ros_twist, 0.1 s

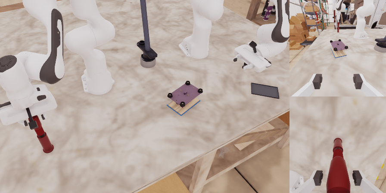R 348 -722 967, 0 0 -100, 0 -100 0, 58. L 436 321 930, -8 -98 -18, -100 8 0, 60. Camera 1108 -634 1705, -63 34 -70, 48 88 0

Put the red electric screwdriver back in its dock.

right_twist: {linear: {x: 0.003, y: 0.003, z: 0.056}, angular: {x: 0.00, y: 0.00, z: 0.00}}
right_gripper: {position: 0.058}
left_twist: {linear: {x: 0.000, y: 0.001, z: 0.000}, angular: {x: 0.00, y: 0.00, z: 0.00}}
left_gripper: {position: 0.060}
